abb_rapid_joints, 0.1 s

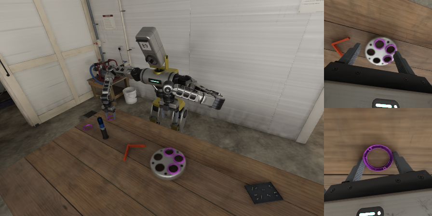R joints 61 93 -95 117 75 -60 17, 277 -421 13, 0 0 -100, -20 98 0, 73. L joints 82 64 -60 127 102 -111 64, 330 249 261, 0 0 -100, 0 100 0, 86. Torso joints 381. Base. Camera 1023 673 854, -69 -48 -54, -53 85 -7
T_ROB_R: MoveAbsJ [60.9,93.1,-94.7,117.4,74.5,-59.7,16.8], vmax, fine, tool0;
T_ROB_R: g_MoveTo 73.3;
T_ROB_L: MoveAbsJ [82.2,64.1,-59.7,127.0,101.8,-110.6,63.9], vmax, fine, tool0;
T_ROB_L: g_MoveTo 86.3;
Set_torso [381.3];
Set_base [0.0,0.0,0.0];

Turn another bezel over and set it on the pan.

T_ROB_R: MoveAbsJ [61.1,93.4,-94.4,117.9,74.7,-60.2,16.9], vmax, fine, tool0;
T_ROB_R: g_MoveTo 68.5;
T_ROB_L: MoveAbsJ [81.9,64.5,-59.4,127.0,102.3,-109.7,64.2], vmax, fine, tool0;
Set_base [-0.1,0.0,0.0];
